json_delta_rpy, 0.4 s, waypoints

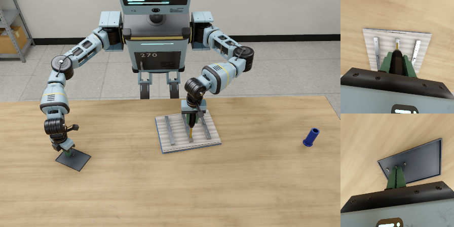R 615 -461 775, 1 0 -100, 55 84 0, 2. L 552 161 928, -1 0 -100, 0 -100 0, 29. Base. Camera 1385 19 1871, -68 3 -73, 4 100 0

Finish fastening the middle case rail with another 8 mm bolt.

{"right": {"position": {"x": -0.1, "y": 0.4, "z": -2.0}, "rotation": {"roll": 0.0, "pitch": 0.2, "yaw": 0.1}, "grip": 0.00}, "left": {"position": {"x": 0.1, "y": 0.0, "z": -3.6}, "rotation": {"roll": 0.0, "pitch": 0.1, "yaw": 0.0}, "grip": 0.00}, "base": {"forward": 0.0, "left": 0.2, "turn_left": 0.0}}
